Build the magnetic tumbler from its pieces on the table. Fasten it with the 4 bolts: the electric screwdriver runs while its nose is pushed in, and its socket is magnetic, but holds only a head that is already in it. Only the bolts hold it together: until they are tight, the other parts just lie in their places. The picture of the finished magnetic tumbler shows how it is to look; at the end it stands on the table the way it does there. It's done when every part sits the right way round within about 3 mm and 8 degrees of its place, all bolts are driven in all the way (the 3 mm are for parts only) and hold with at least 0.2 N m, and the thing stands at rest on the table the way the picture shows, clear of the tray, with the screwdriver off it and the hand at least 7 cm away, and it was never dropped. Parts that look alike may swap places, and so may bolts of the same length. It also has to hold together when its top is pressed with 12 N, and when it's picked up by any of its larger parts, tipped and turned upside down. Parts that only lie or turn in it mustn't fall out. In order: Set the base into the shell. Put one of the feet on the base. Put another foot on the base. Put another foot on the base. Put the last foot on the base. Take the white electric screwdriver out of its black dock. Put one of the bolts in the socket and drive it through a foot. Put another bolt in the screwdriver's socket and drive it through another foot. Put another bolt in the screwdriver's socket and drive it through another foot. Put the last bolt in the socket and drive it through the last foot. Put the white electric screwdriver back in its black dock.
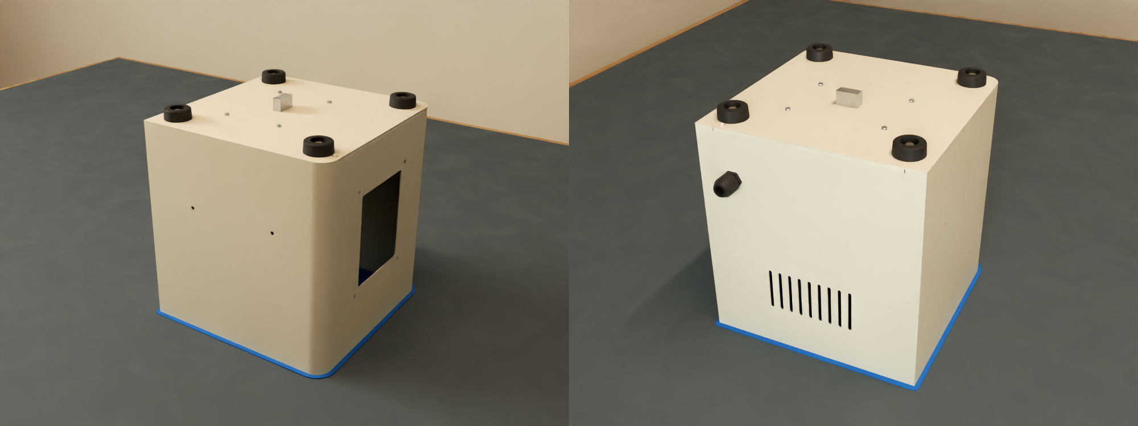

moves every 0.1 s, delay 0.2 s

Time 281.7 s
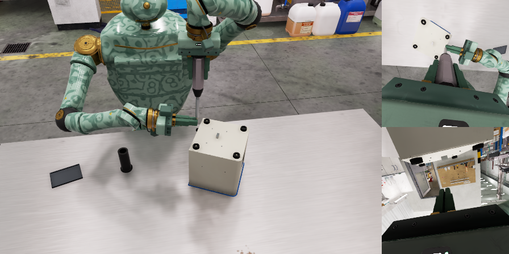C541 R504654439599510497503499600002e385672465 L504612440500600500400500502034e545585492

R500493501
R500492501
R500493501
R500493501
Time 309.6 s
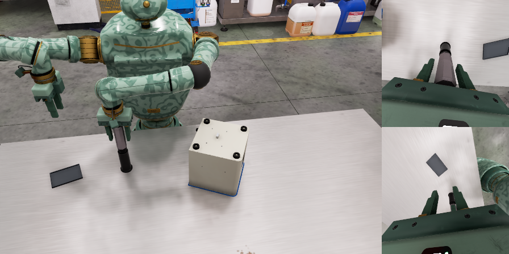C541 R386651449499600500503500600036e332614494 L434683449500600500400500502057e504625466

L500483501
L500471500
L500460500
L499457501
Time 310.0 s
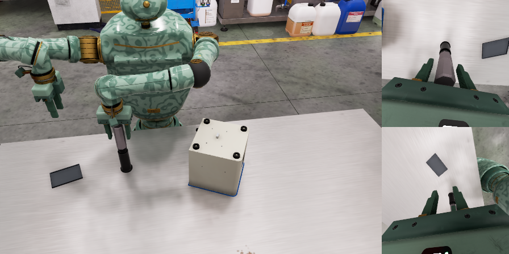C541 R386651449499600500503500600036e332614494 L434680449500600500400500502057e504623466

L499460501
L499467501
L500475501
L500484501
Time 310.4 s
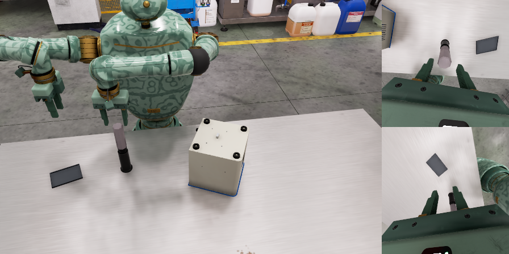C541 R386651449499600500503500600036e332614494 L433663449500600500400500502057e503613469

hold
hold
hold
hold
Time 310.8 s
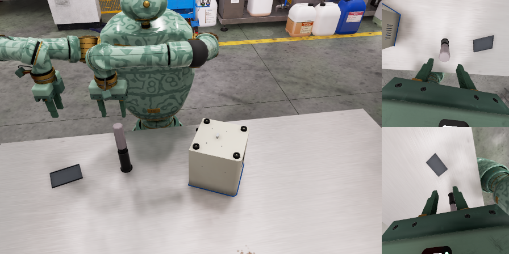C541 R386651449499600500503500600036e332614494 L433656450500600500400500502057e502608471

hold
hold
hold
hold
L501499501
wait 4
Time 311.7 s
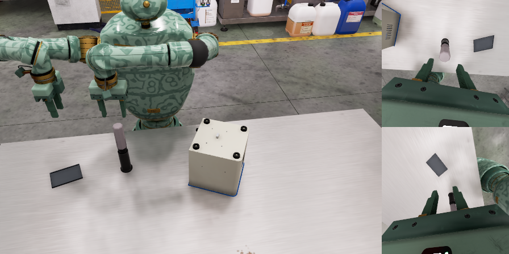C541 R386651449499600500503500600036e332614494 L433656450500600500400500502057e502608471

hold
hold
hold
hold
